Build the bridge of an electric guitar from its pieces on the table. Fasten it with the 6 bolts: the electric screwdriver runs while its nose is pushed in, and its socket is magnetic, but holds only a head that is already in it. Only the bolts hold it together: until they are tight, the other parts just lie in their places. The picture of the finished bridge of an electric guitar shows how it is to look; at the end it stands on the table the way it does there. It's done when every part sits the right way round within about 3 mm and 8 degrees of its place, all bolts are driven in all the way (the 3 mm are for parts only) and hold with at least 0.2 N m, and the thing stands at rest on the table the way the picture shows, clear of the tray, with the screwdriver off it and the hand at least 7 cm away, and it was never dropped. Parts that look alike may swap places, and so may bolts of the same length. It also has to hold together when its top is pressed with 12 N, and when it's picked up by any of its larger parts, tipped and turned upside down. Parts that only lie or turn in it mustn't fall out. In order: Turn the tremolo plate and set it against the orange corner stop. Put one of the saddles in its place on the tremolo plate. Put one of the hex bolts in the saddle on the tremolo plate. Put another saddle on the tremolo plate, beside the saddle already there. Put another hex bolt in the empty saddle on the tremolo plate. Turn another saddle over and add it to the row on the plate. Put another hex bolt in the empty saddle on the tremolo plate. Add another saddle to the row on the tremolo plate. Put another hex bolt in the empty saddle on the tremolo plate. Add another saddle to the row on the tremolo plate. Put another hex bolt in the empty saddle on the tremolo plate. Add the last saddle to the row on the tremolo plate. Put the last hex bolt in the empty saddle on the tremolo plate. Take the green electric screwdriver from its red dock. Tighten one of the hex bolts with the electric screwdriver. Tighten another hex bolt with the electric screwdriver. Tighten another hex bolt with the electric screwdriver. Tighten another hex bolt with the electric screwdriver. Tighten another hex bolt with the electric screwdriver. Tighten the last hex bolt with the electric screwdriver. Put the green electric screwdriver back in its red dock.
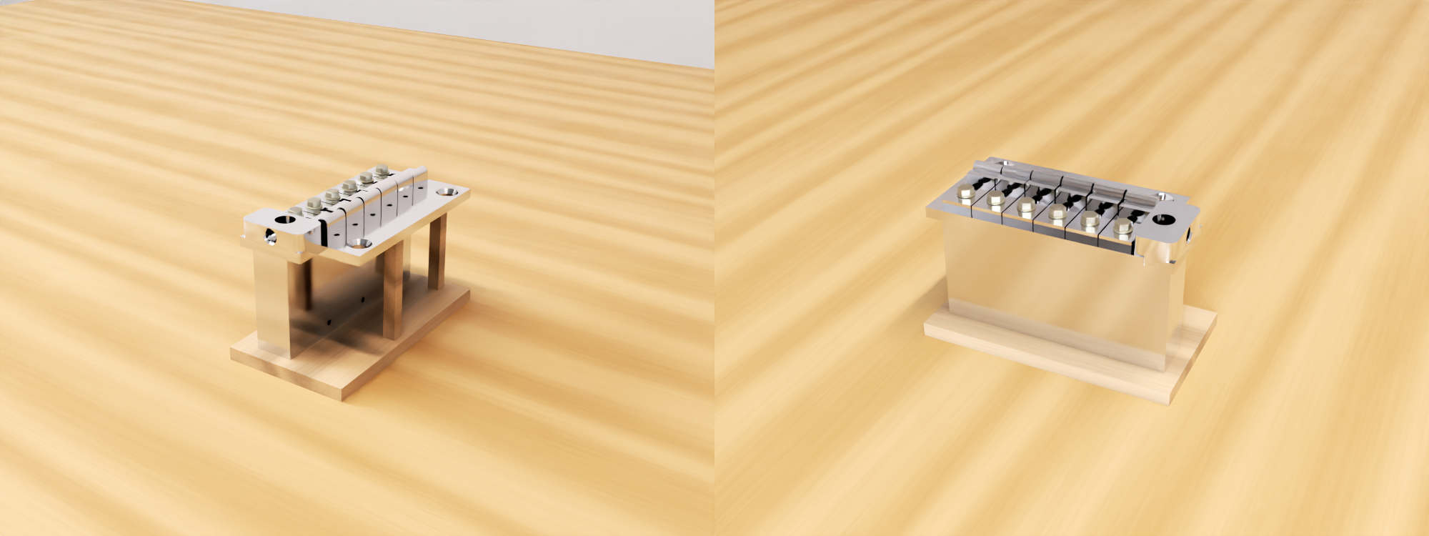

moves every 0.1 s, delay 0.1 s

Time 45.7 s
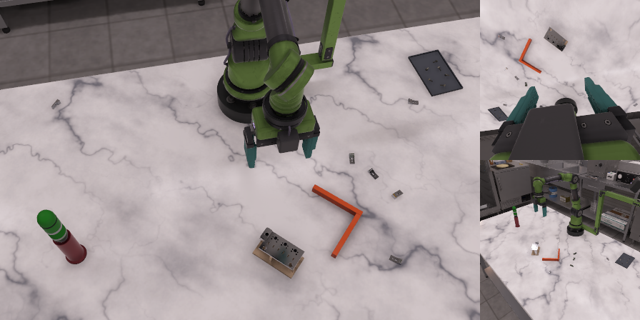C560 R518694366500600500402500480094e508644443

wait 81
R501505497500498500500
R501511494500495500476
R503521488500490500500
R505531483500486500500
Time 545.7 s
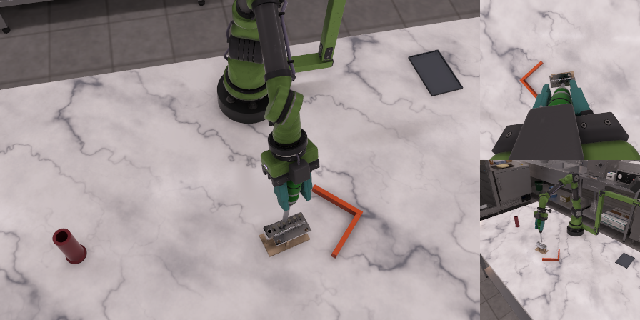C560 R527720356515594469410500456039e505643447

R506503504
R507505504
R506506504
R504505502
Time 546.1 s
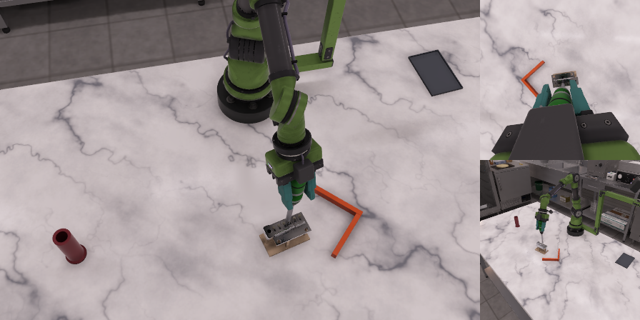C560 R529722357515594469410500456039e505643447

R502502501
R500500501
hold
hold
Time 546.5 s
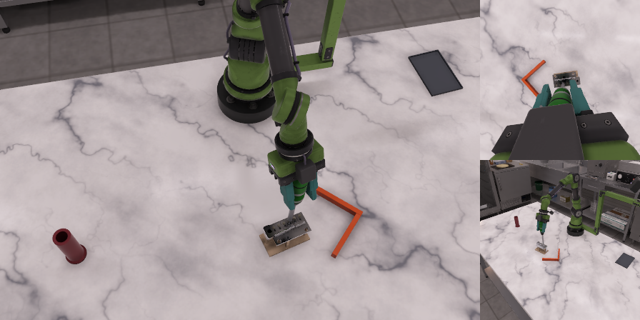C560 R530723358515594469410500456039e506643447

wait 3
R500500499
R500501499
R500502500
R500502500
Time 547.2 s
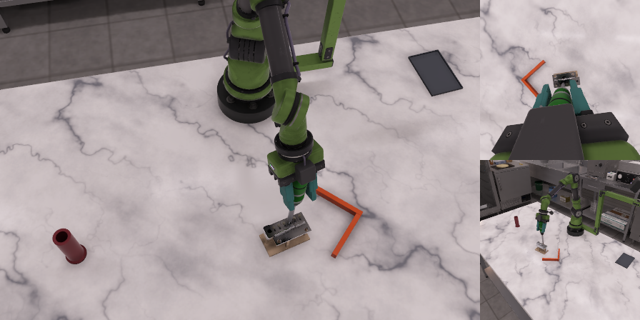C560 R530724357515594469410500456039e505643447

R500502500
R500501500
R500501500
hold
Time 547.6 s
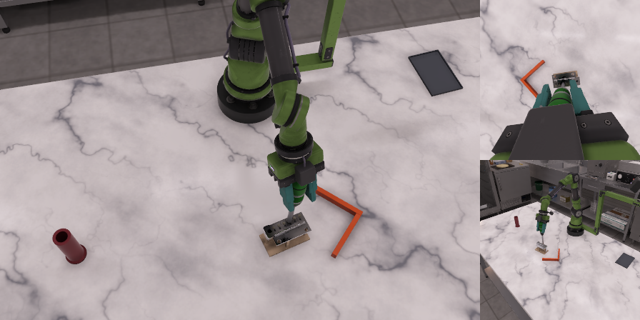C560 R530724357515594470410500456039e505643446

R499502500
R499503500
hold
R500503500
hold
R500504500
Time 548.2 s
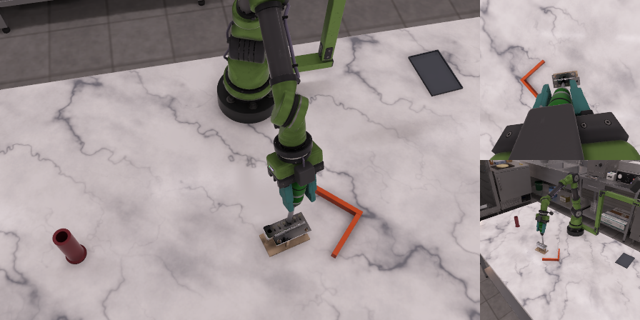C560 R530725357515594470410500456039e505643446

R500505500
R500506500
R500507500
R500508500
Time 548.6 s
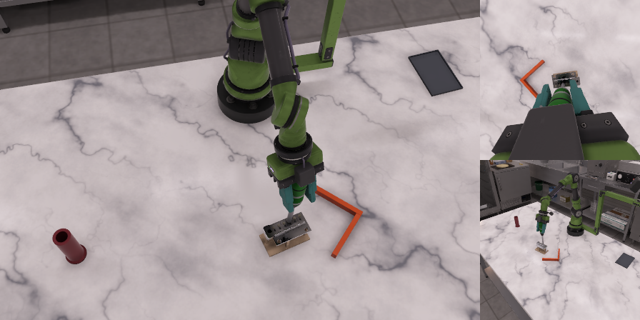C560 R530725357515594470410500456039e505643446

R500509500
R500510501
hold
hold
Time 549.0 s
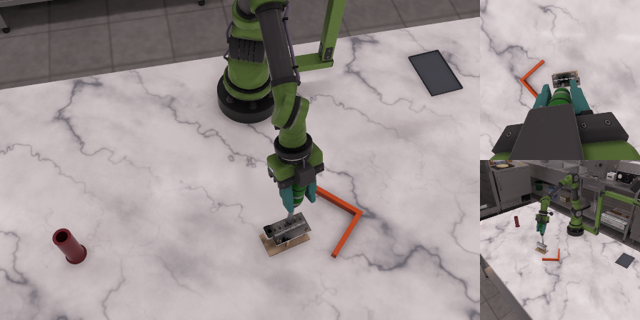C560 R530726357515594470410500456039e505643446

hold
hold
hold
hold
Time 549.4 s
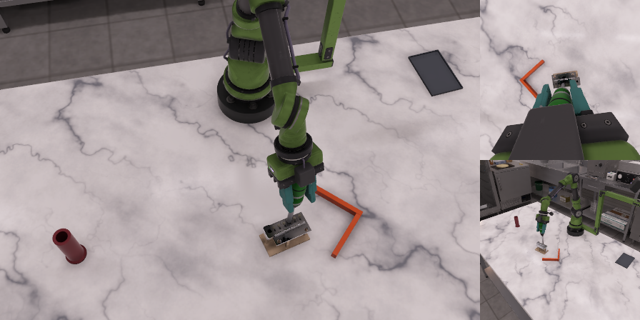C560 R530726357515594470410500456039e505643446

hold
R500510501
hold
R500510500
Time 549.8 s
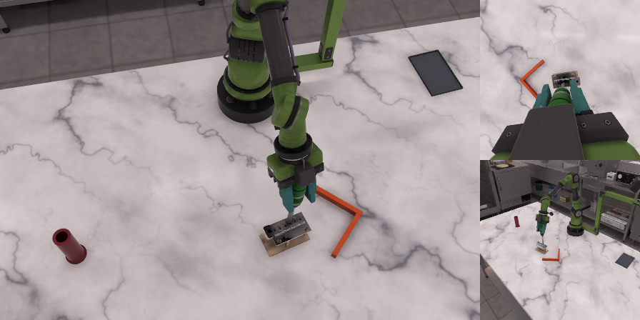C560 R530726357515594469410500456039e505643446

hold
R500511501
hold
hold
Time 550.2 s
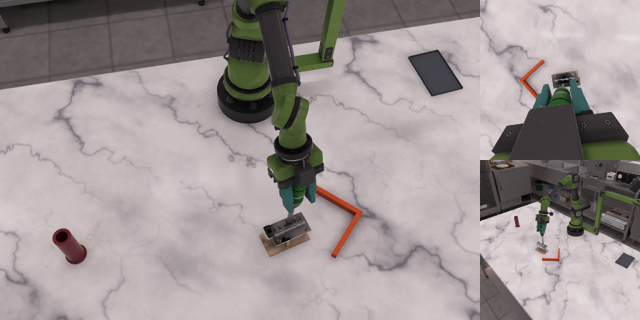C560 R530726357515594470410500456039e505643445

hold
R500511500
hold
hold
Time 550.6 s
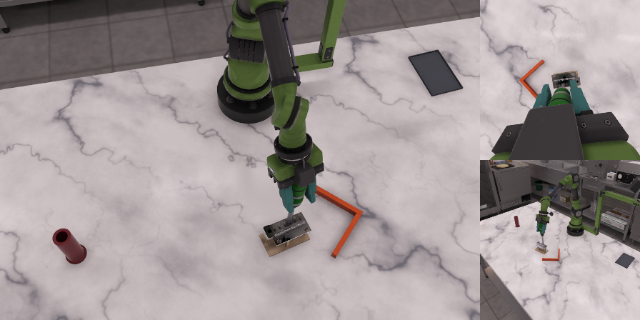C560 R530726357515594470410500456039e505643445

R499511501
hold
hold
R500511500
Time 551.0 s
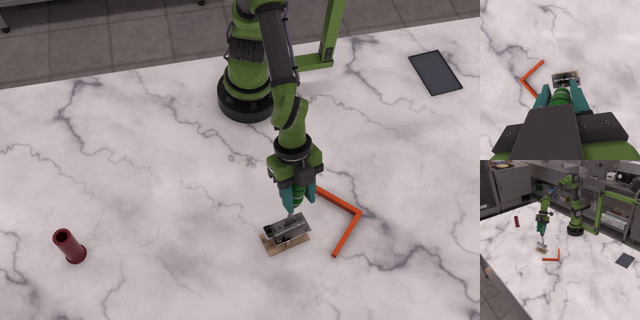C560 R530726357515594470410500456039e505643445

hold
hold
hold
hold
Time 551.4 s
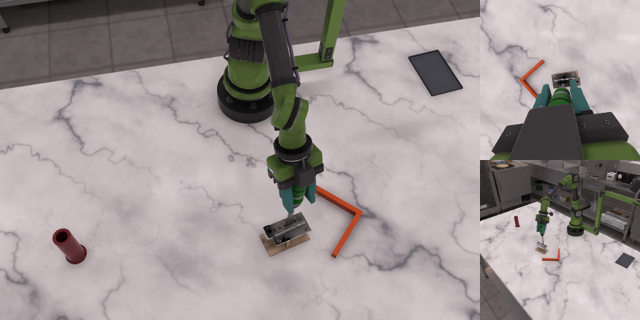C560 R530726357515594470411500455039e505643445

hold
hold
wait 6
R500507500
R501491498
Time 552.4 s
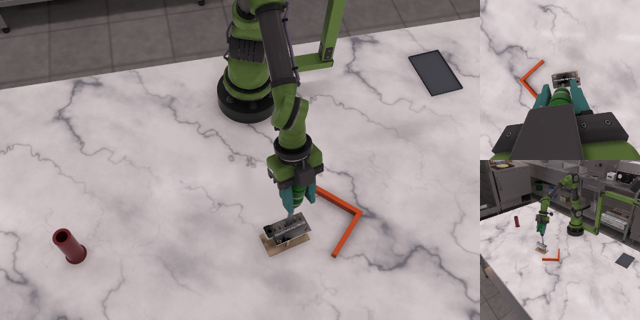C560 R530726357515594470410500456039e505643445

R502477496
R500478499
R498489503
R499498503
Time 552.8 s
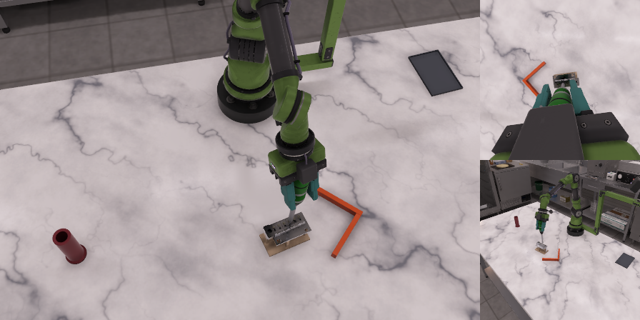C560 R530720357515594469410500456039e506643447

R500501501
hold
R500500500
hold
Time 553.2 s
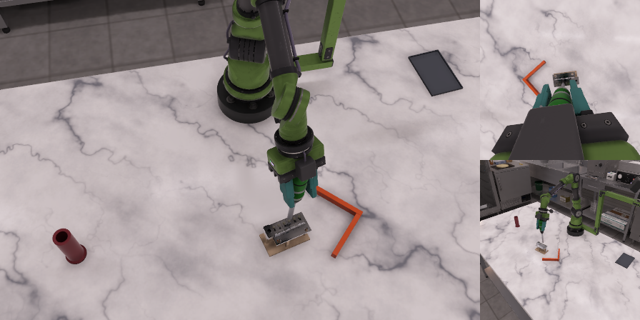C560 R530720357515594469410500456039e506643448

hold
hold
hold
hold
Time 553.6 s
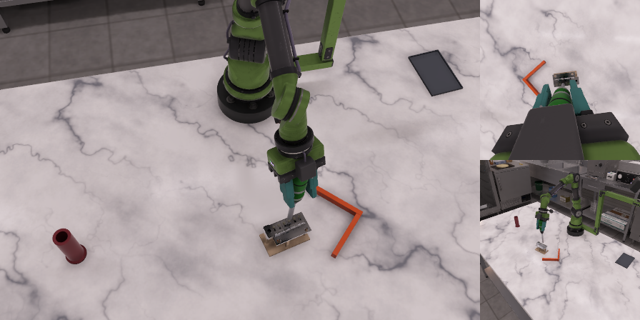C560 R530720357515594469410500456039e506643448

hold
hold
hold
hold
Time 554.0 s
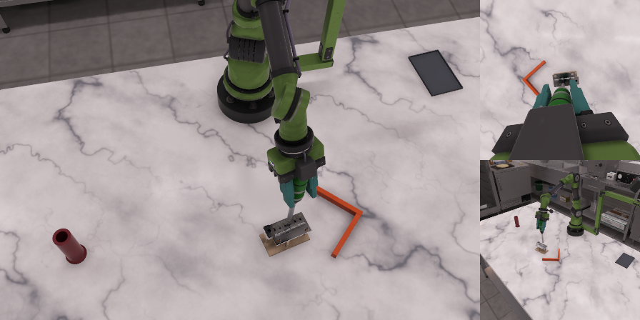C560 R530720357515594469410500456039e506643448

hold
hold
hold
hold
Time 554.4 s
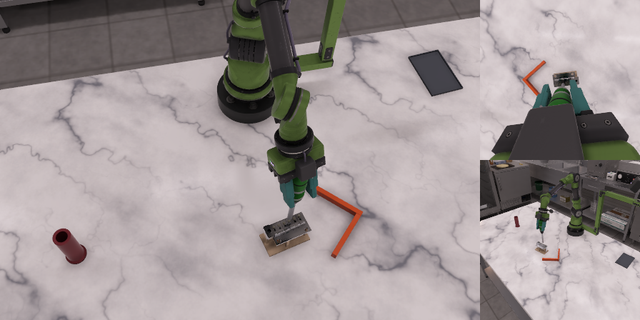C560 R530720357515594469410500456039e506643448

hold
hold
hold
hold
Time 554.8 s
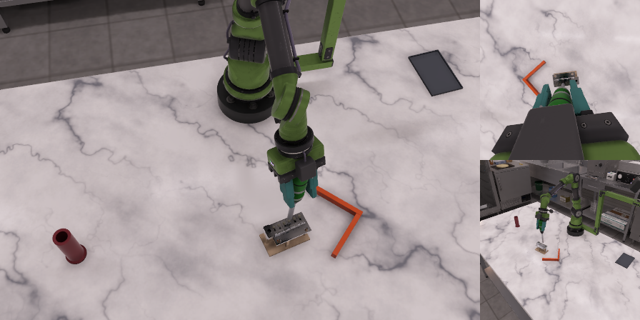C560 R530720357515594469410500456039e506643448

hold
hold
hold
hold
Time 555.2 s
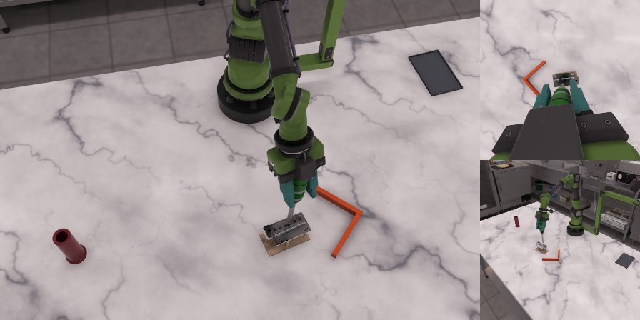C560 R530720357515594469410500456039e506643448

hold
hold
hold
hold
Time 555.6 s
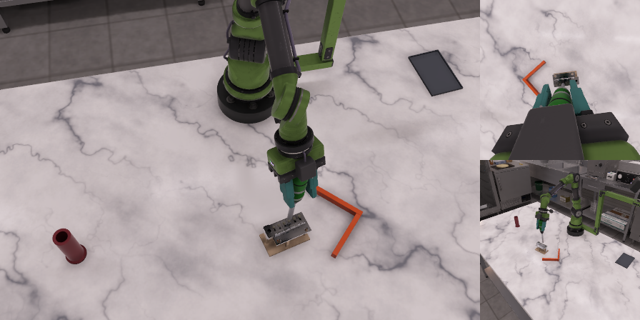C560 R530720357515594469410500456039e506643448

hold
hold
hold
hold
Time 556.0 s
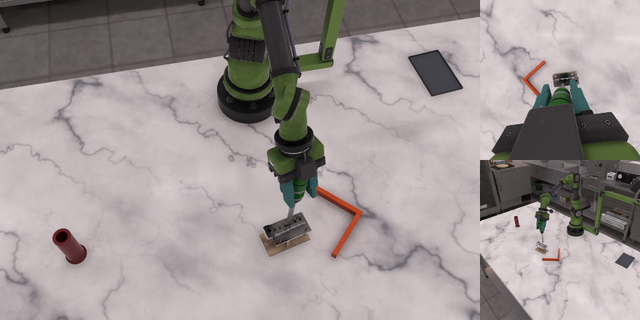C560 R530720357515594469410500456039e506643448

hold
hold
hold
hold
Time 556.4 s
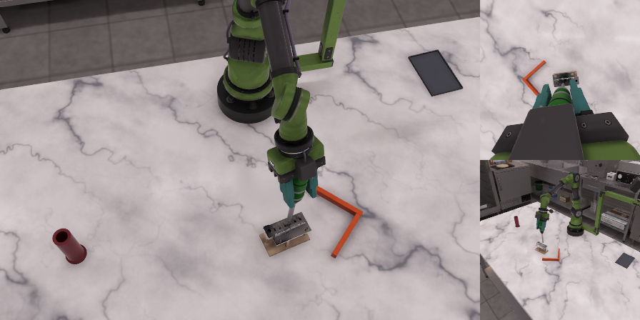C560 R530720357515594469410500456039e506643448

hold
hold
hold
hold
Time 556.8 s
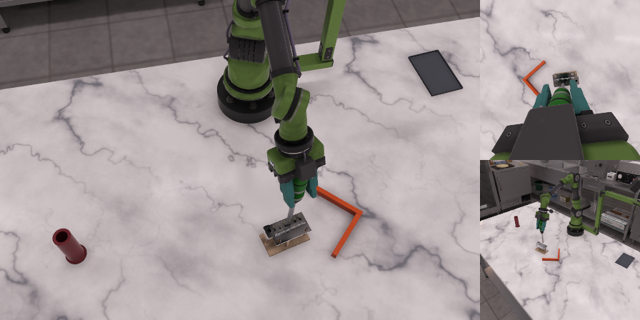C560 R530720357515594469410500456039e506643448

hold
hold
hold
hold
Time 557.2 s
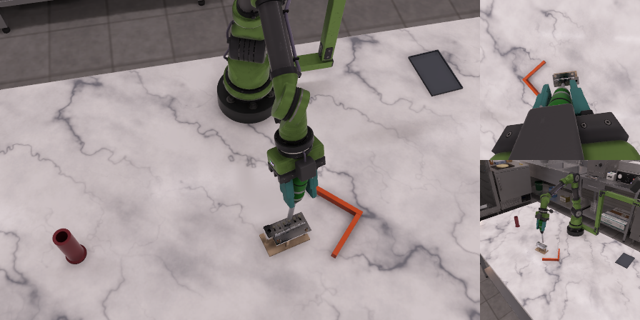C560 R530720357515594469410500456039e506643448

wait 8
R502500502
R504502503
R506504503
R506505503
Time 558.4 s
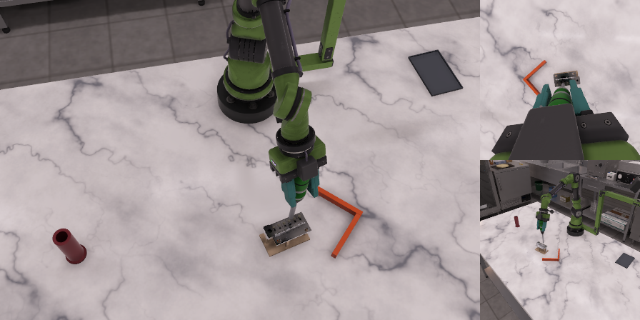C560 R531721358515594469410500456039e506643448

R505505503
R503503501
R501501500
hold
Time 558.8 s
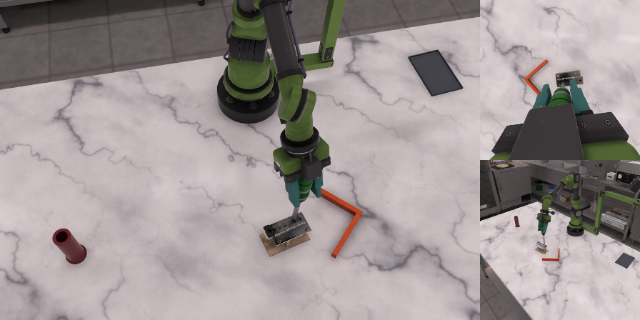C560 R533723359515594469410500456039e506643448

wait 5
R500500500
R500501500
R500502500
R500502500
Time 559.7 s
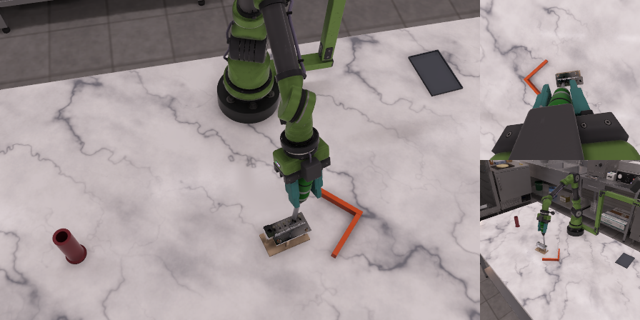C560 R533723359515594469410500456039e506643447

R500502500
R500503500
R500503501
R500503501
